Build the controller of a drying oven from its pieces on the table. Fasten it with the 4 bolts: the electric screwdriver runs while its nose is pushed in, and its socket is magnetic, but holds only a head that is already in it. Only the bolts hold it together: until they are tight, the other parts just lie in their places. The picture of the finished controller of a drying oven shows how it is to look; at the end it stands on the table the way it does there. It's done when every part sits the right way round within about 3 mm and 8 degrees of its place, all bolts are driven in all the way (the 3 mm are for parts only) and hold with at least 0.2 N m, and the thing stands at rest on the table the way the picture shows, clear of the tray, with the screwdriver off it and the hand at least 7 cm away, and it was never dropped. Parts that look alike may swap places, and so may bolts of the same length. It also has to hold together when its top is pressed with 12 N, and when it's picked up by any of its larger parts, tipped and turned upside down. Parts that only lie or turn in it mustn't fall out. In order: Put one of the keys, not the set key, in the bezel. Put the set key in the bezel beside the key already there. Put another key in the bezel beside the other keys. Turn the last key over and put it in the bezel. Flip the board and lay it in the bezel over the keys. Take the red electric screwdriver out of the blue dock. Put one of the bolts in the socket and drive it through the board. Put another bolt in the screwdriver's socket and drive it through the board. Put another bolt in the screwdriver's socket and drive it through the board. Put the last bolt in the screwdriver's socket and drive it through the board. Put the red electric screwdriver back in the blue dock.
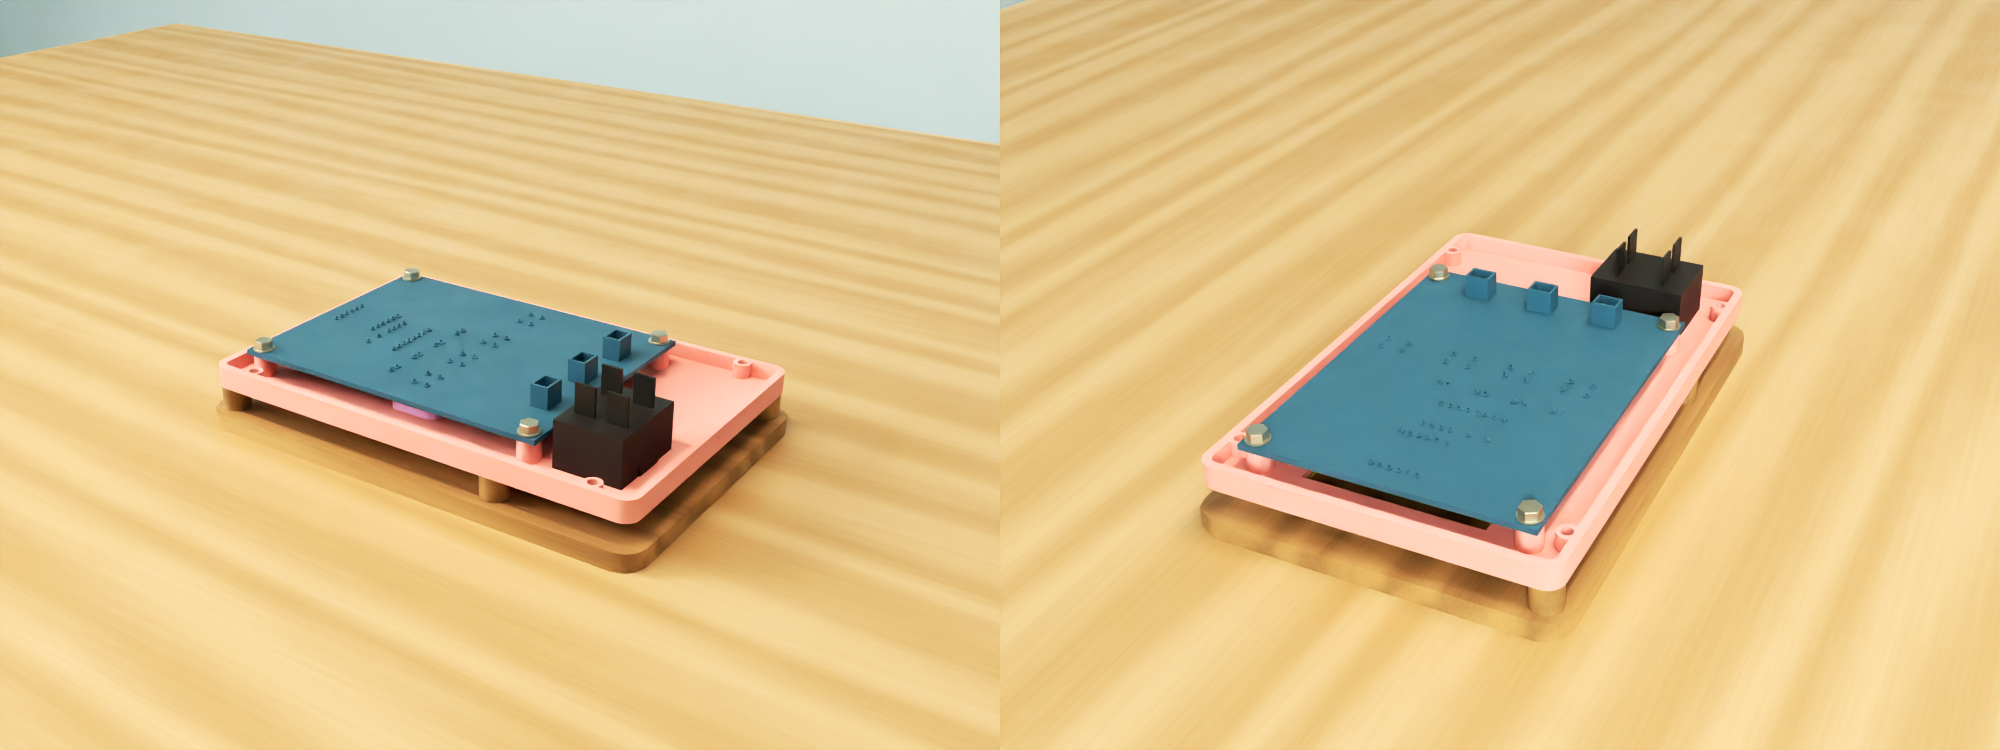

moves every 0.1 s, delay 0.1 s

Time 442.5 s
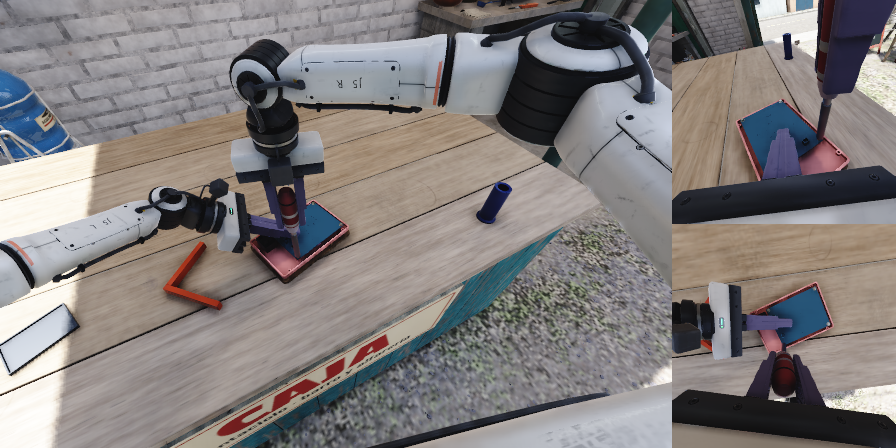C550 R481601334499600501598501519030e552527309 L480628351579557523529500404000e401562270

R500506500
R500507499
hold
R500506499
hold
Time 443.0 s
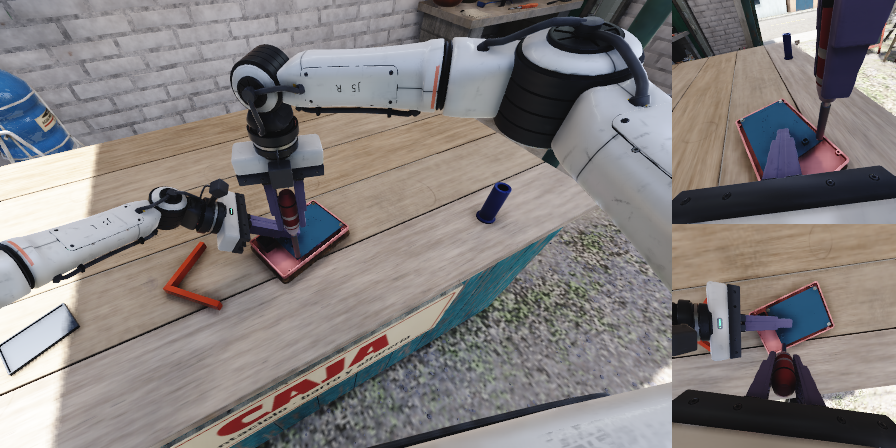C550 R481603335500600501598500518030e551528310 L480628351579557524529500404000e401562270

R501506500
R501506500
R500507500
hold
hold
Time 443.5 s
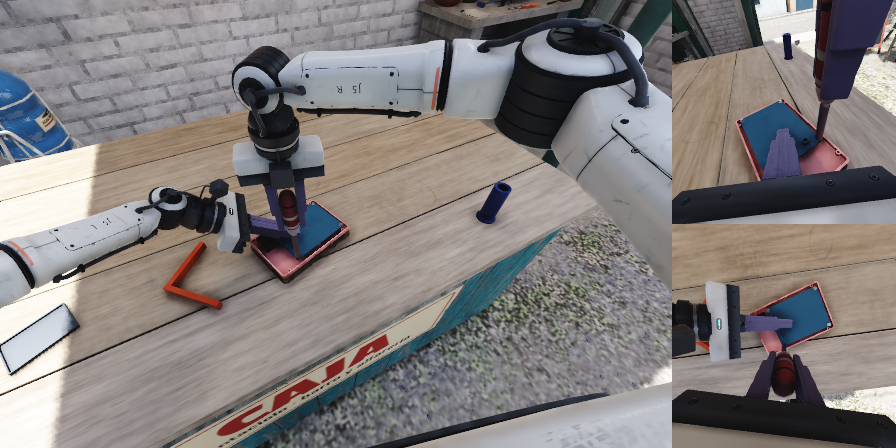C550 R481603335499600501598501518030e551528310 L480628351579557524529500404000e401562270

R500507499
hold
R500507499
R500508499
hold
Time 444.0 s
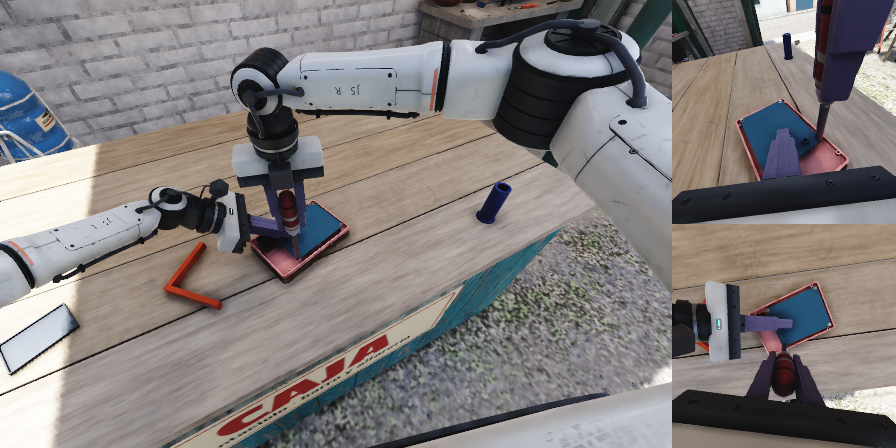C550 R481604335500600501598500519030e551528310 L480628351579557524529500404000e401562270

hold
hold
R500508499
hold
hold
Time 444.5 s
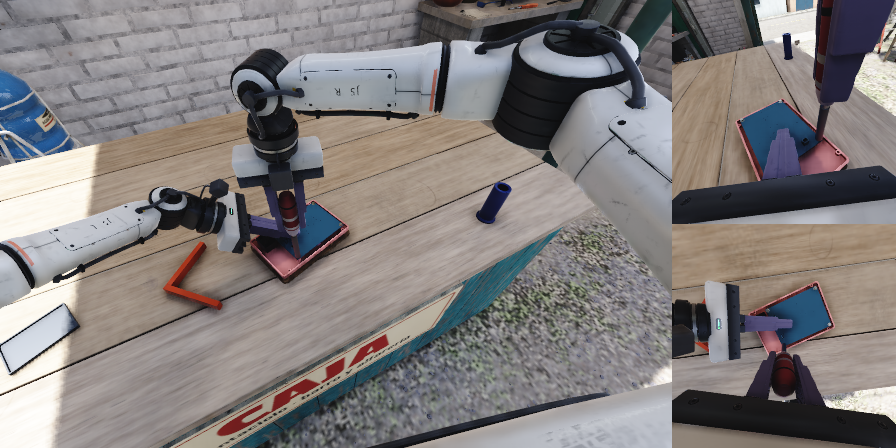C550 R481604335500600501598500519030e551528310 L480628351579557524529500404000e401562270

hold
hold
R500508499
hold
hold
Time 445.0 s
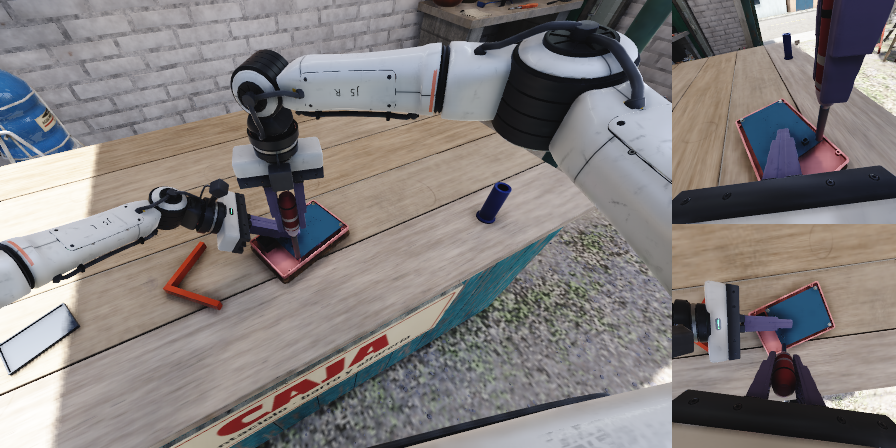C550 R481604335500600501598500519030e551528310 L480628351579557523529500404000e401562270

hold
hold
R500508499
hold
hold
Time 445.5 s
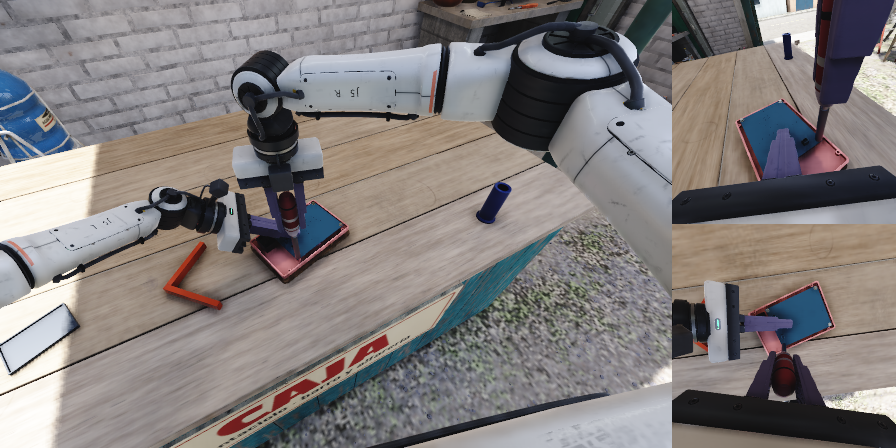C550 R481604335500600501598500519030e551529310 L480628351579557523529500404000e401562270

hold
hold
hold
R500507499
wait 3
R500508499
hold
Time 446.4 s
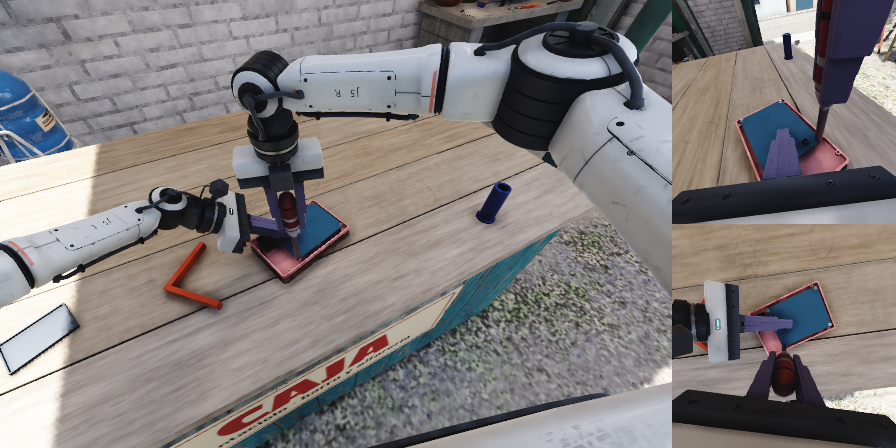C550 R481604335500600501598500519030e551529310 L480628351579557523529500404000e401562270

hold
hold
hold
Re503520501
R500506499 Le498498501
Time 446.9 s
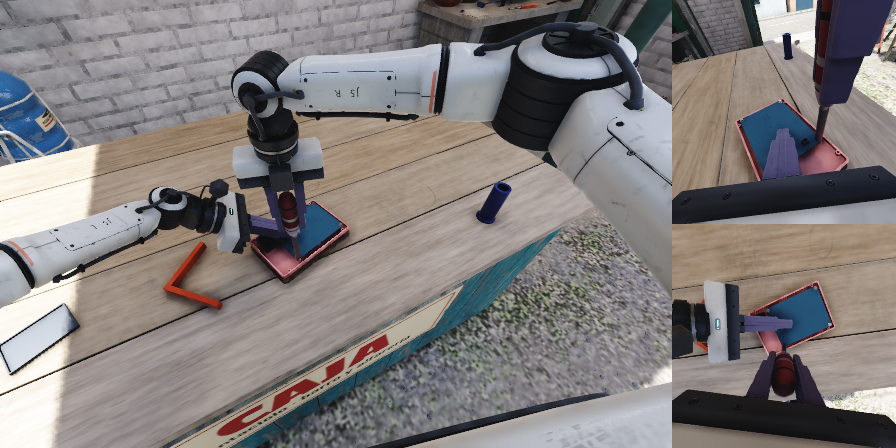C550 R481604335500600501598500519030e551529310 L480628351579557523529500404000e401562270

R500504499
R500501500
R500498500
R501492499
R501487499
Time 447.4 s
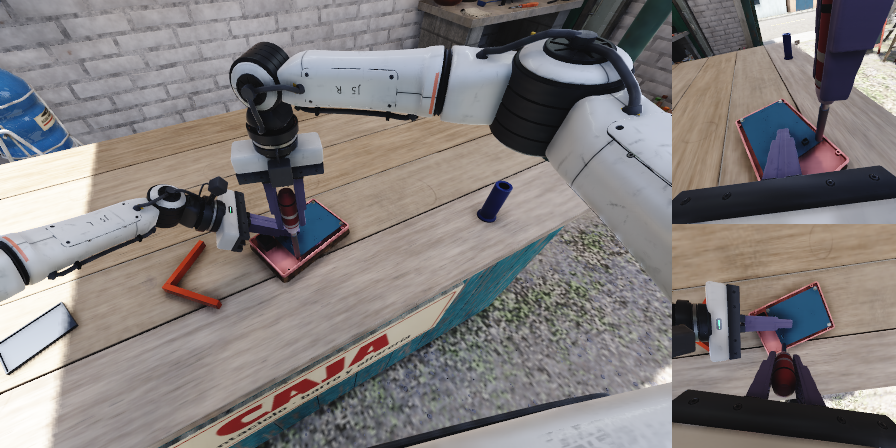C550 R481602335500600501598500519030e552530310 L480627351579557523529500404000e401560270

R501480499
R500480500 L499503499
R500485500 L497500499
R500490499 L495496498500500501514
R500495499 L491489497500500500511
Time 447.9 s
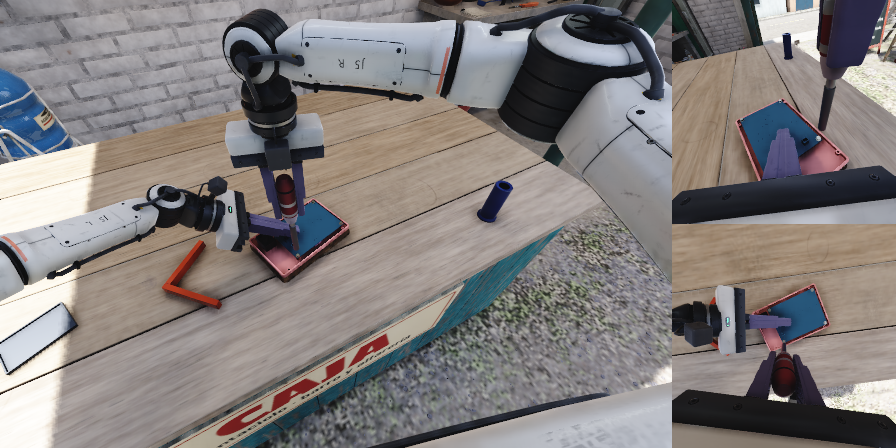C550 R481594334499600500598501519030e552526309 L479627350579557523529499404000e400560270

R500498500 L488485496
L489487495
L492492496
L496497498
hold
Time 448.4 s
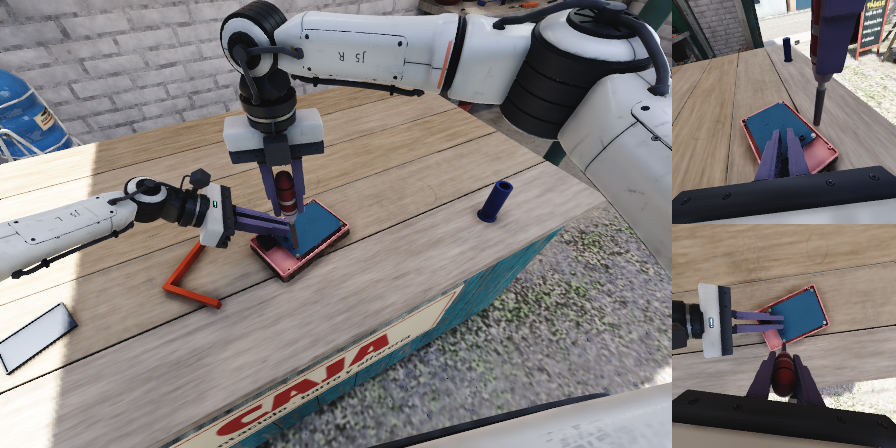C550 R481593334499600500598501519030e552525309 L474621348579557523529500404011e395556267

L500500500
hold
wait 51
R502498501 L499498499500500501500
R506496502 L497494499499500503500
R513493504 L495489497498500507500
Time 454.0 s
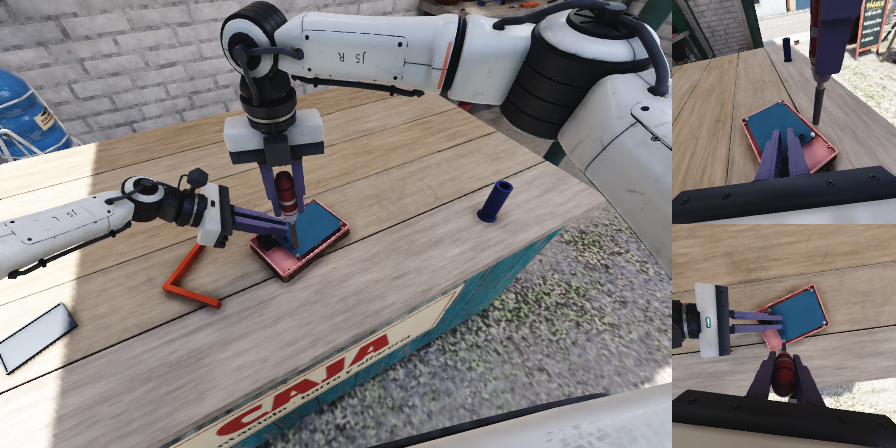C550 R481593334499600500598501519030e552525309 L474621348578557523529500404011e394556267

R521491506 L492484493497500510500
R529489509 L487478488495500513500
R536488512 L480474484494500517500
R541489514 L475472478494500520500
R545490515 L470473472493500522500e498441493
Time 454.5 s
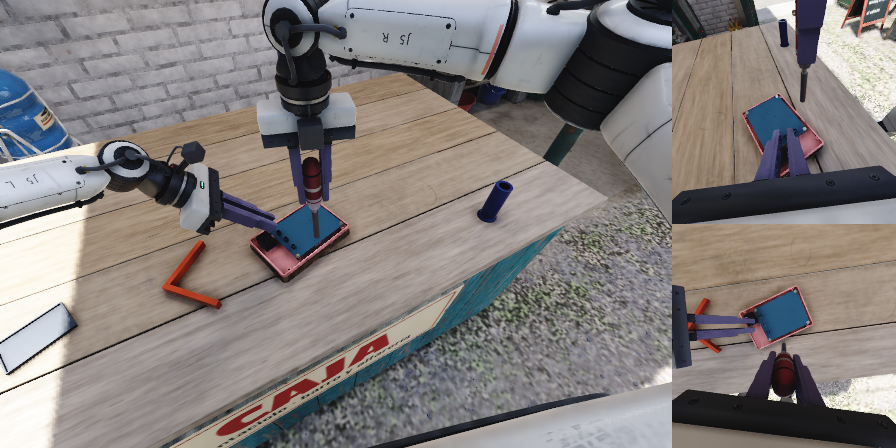C550 R494588338499600500598501519030e564523309 L468611343564574519529499404011e391537267

R547490515 L467478468492500523500
R548490515 L466486465492501524500
R549491516 L468497464491501523500
R550492516500499499500 L471505468492500521500e508480499
R551492515 L475510473493500519500e506494503
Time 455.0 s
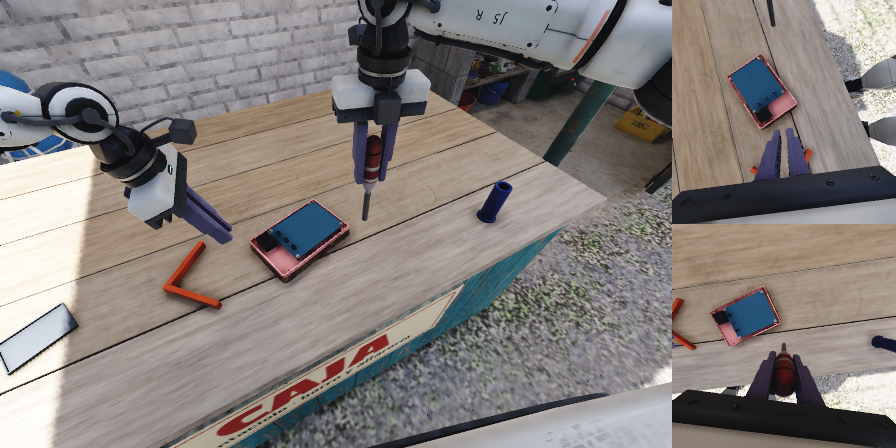C550 R520584346499600500598501519030e584523306 L451602327528596508530500404011e391512263

R550491514 L481513479494501516500e505503506
R550491513500500500500 L488514486496501512500
R551494514 L493512492497500508500
R551495514 L496507496498500505500
R548496512 L499503499
